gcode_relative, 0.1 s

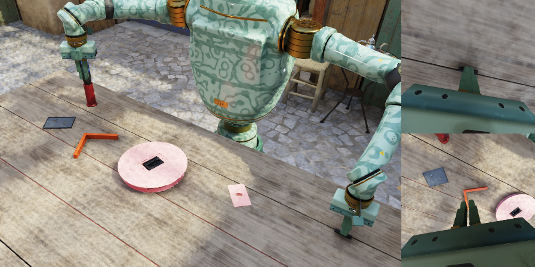R 437 -406 252, 0 0 -100, -61 79 0, 7. L 370 558 31, 0 1 -100, 2 -100 -1, 0. Base. Camera 1130 576 836, -66 -45 -60, -57 82 1

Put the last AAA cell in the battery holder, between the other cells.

T1 G91 G1 X0.0 Y0.0 Z0.0 A0.0 B0.0 C0.0 S8.3
T2 G91 G1 X0.2 Y0.0 Z-1.7
